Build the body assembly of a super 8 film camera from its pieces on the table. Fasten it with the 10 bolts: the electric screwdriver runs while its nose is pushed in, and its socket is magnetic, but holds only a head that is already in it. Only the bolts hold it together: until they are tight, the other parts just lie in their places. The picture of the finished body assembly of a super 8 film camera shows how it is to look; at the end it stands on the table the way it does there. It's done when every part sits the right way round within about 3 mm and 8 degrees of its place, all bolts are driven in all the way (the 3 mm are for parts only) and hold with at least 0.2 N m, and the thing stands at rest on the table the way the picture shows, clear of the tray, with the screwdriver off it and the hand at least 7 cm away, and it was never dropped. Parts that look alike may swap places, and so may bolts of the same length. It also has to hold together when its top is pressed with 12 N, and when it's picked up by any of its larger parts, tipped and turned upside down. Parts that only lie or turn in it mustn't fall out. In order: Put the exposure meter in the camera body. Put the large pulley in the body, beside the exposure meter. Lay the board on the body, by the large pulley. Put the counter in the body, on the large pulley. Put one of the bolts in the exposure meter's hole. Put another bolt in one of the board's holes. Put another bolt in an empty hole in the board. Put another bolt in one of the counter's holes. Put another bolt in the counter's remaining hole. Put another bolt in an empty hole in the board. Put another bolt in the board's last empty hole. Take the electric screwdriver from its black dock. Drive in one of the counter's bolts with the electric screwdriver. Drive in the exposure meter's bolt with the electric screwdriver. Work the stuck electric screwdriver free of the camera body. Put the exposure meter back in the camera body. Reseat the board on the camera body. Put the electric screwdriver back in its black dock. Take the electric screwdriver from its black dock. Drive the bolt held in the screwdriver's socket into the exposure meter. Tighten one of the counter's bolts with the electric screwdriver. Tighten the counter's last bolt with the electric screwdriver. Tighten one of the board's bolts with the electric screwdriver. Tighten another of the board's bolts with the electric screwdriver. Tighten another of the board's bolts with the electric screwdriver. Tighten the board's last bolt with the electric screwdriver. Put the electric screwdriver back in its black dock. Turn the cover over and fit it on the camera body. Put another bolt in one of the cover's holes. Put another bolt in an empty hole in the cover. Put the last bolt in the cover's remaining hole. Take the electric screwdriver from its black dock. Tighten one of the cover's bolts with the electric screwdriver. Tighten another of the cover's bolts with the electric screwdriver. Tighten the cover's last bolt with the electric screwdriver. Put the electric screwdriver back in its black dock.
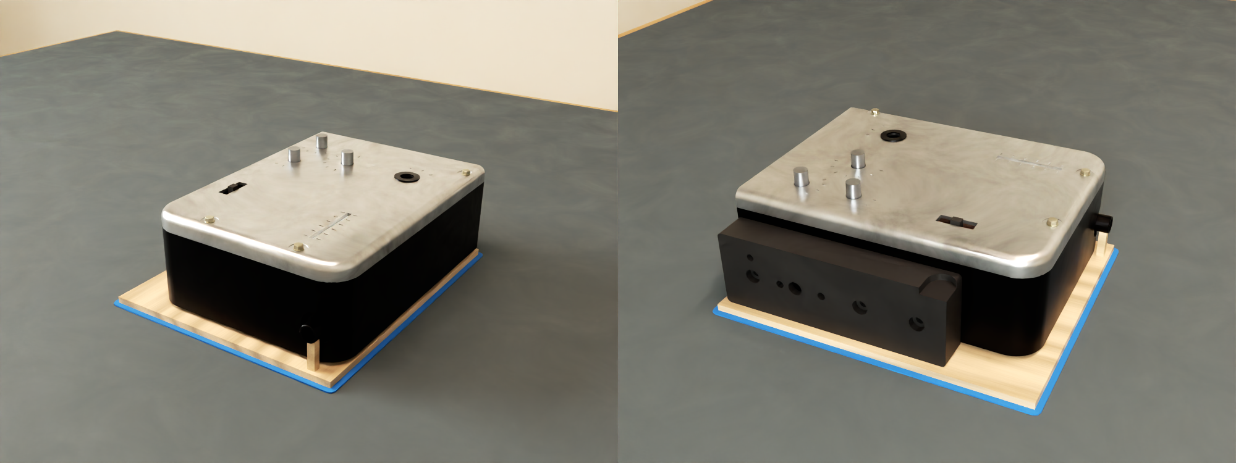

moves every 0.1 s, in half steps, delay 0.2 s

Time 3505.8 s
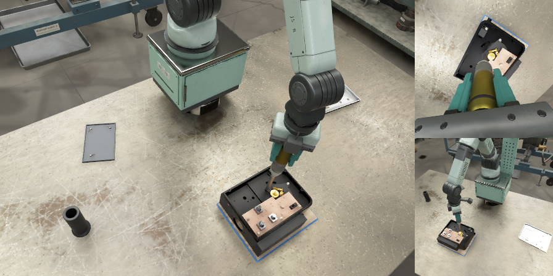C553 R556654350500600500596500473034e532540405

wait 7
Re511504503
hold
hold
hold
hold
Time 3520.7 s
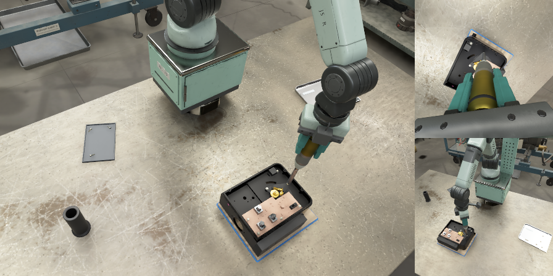C553 R572651355500600499596500473034e539541409

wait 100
R502500499
R502502499501500502500
hold
hold
hold
hold
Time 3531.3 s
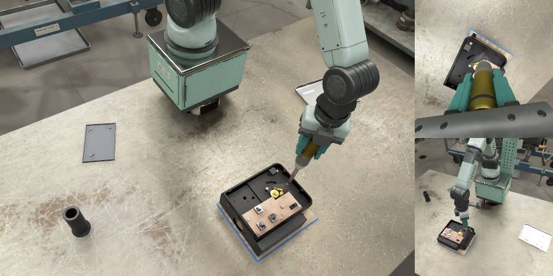C553 R572652355499600500596501473034e540541409

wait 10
R500500500
R500502500
R500504500
R500504500
R498504501499500498500
R498508501
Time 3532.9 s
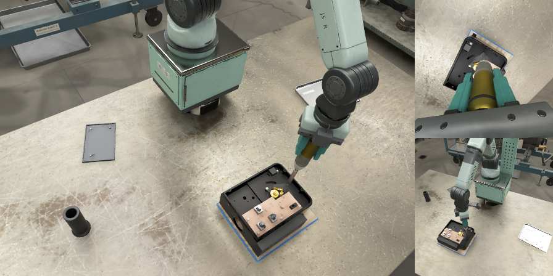C553 R572653355499600500596501473034e540542408

R498510501
R498510501
hold
hold
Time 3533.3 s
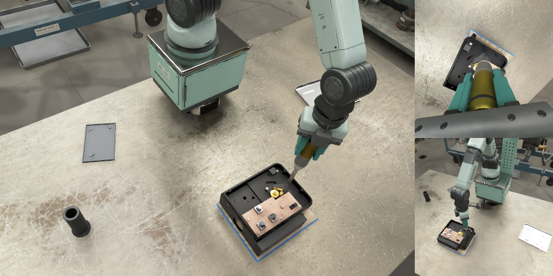C553 R571653355500600500596500473034e540542408

R500506500
hold
hold
hold
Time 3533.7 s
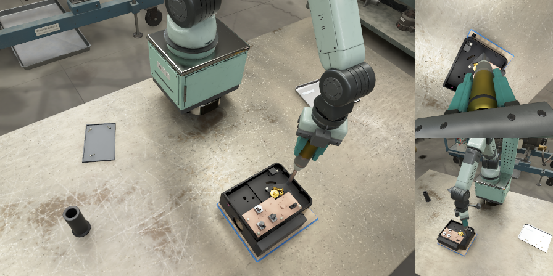C553 R571654355500600500596500473034e540542408

hold
hold
R498506501
hold
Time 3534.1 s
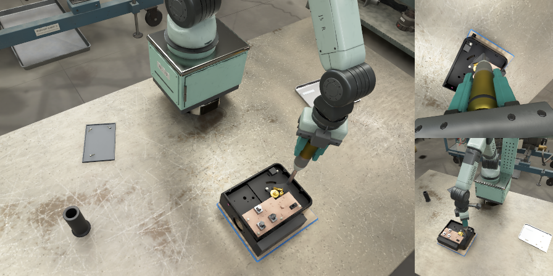C553 R571654355500600500596500473034e540542408

hold
hold
R500506500
hold
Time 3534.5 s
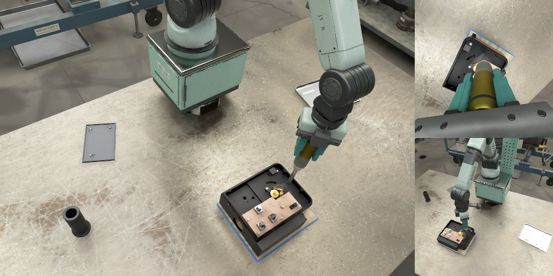C553 R571654355500600500596500473034e540542408

hold
hold
hold
R498506501
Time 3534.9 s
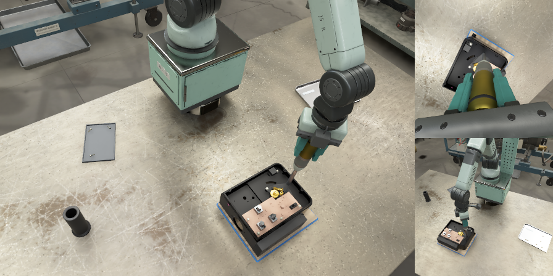C553 R571654355500600500596500473034e540542408

hold
hold
hold
R500506500
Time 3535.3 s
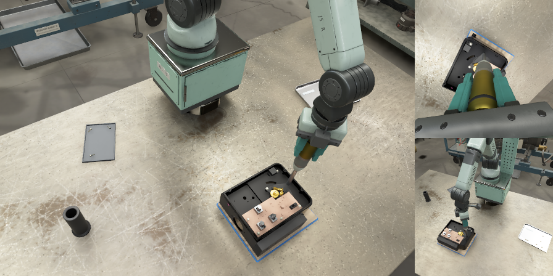C553 R571654355500600500596500473034e540542408

hold
hold
hold
hold
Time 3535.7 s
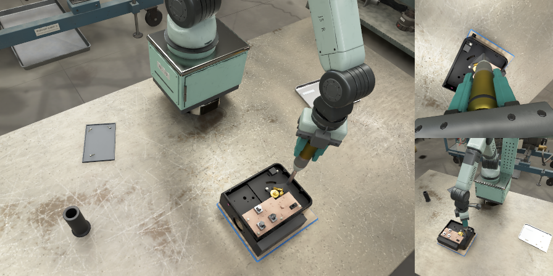C553 R571654355500600500596500473034e540542408

hold
R498508501
hold
hold
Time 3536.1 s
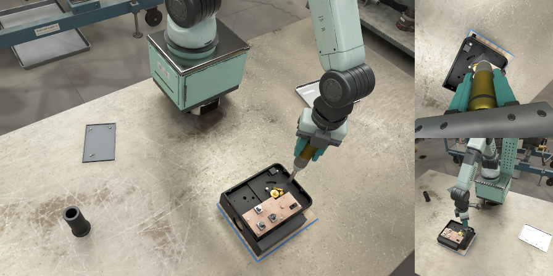C553 R571654355500600500596500473034e540542408

hold
hold
hold
hold
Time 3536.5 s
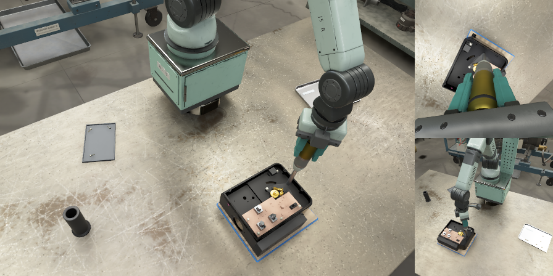C553 R571654355500600500596500473034e540542408

hold
hold
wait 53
R500504500
R500498500
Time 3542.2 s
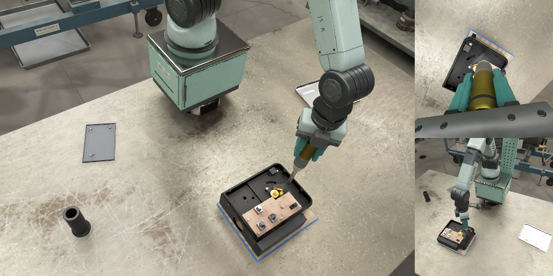C553 R571654355500600500596500473034e540542408

R498496501
R498496501
R500496500
R500494500
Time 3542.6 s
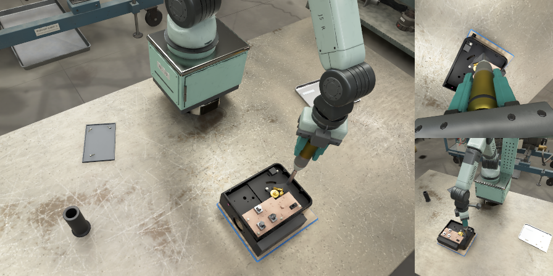C553 R571654355500600499596500473034e540542408

R500492500
R500490500
R500490500
R500492500
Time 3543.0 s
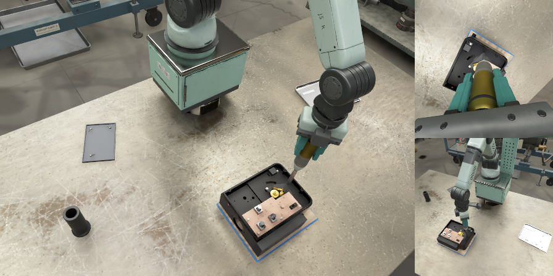C553 R571653355500600499596500473034e540542408

hold
R500496500
hold
hold
hold
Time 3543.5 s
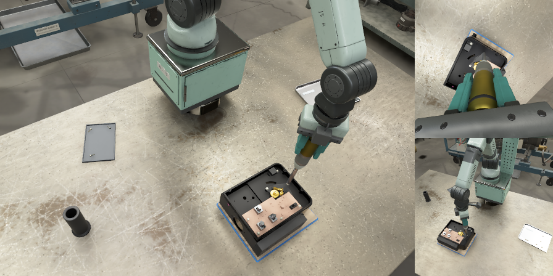C553 R571652355500600500596500473034e539541409

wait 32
R500494500
R500488500
R500470500
R500448500
R503438493
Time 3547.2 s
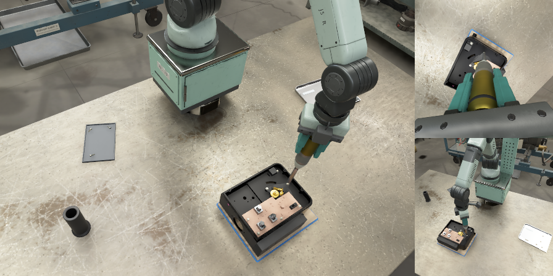C553 R571650355500600500596500473034e539541409

R503438486
R508450467
R515472444499500498500
R518490435
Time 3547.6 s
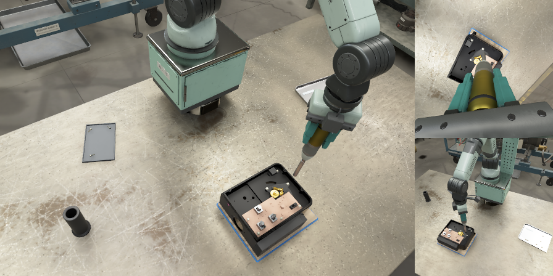C553 R572638353500600500596500473034e536537413

R515498437499500498500
R513508452
R506522475
R502536492
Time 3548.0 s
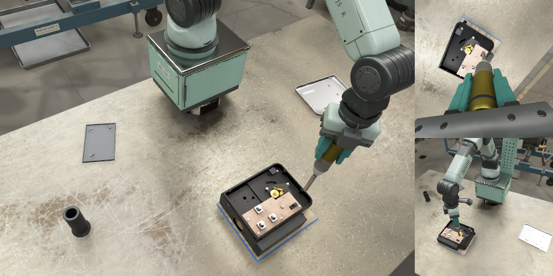C553 R575636340501600499596499473034e538542406

R501546497
R500548500
R500544500
R500532500
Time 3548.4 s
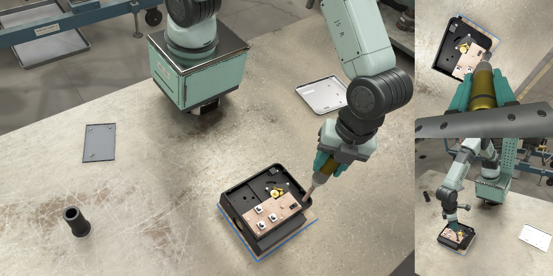C553 R576646338501600499596499473034e541547401

R500516500
R500506500
hold
hold
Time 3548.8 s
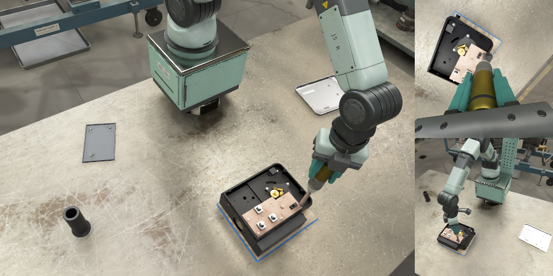C553 R576650337501600499596499473034e542549399

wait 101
R499500498502500499500
hold
hold
hold
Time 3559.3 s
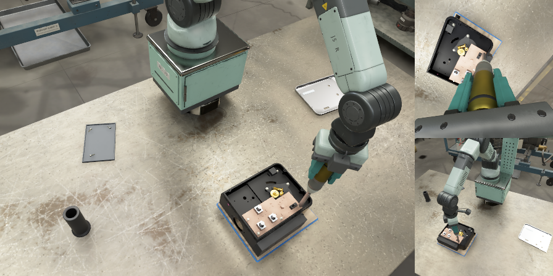C553 R576651337501600500596499473034e542550399

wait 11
R500500500
R500504500
R502504499
R503502501
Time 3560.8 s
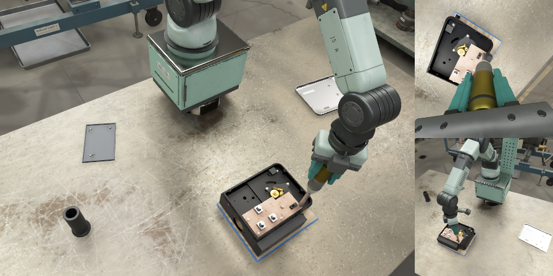C553 R576651337501600500596499473034e542550399

R504504500501500502500
R504506500
R500510500500500500500
R499510503
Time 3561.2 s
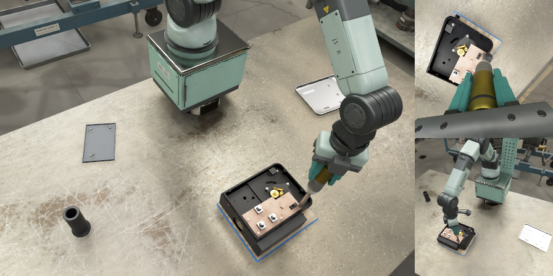C553 R576652337500600500596500473034e543551398

hold
R500508500
hold
R500506500
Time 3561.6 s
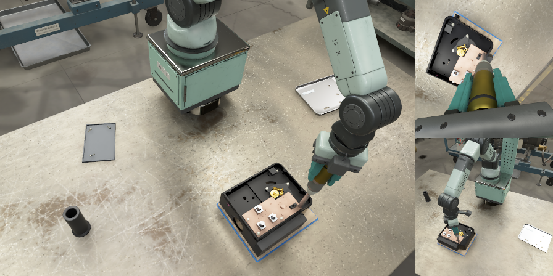C553 R576653337500600499596500472034e543551398

hold
hold
hold
hold
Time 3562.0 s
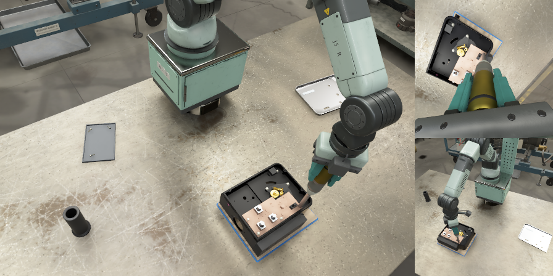C553 R576653337500600500596500473034e543551398

hold
R498508501
hold
hold
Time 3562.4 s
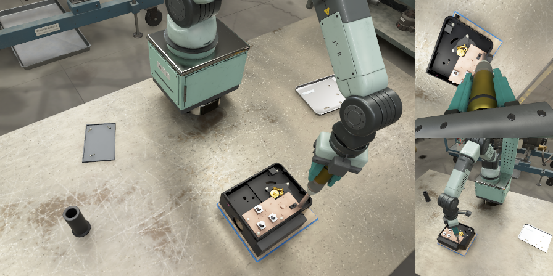C553 R576653337500600500596500472034e543551398

hold
hold
hold
hold
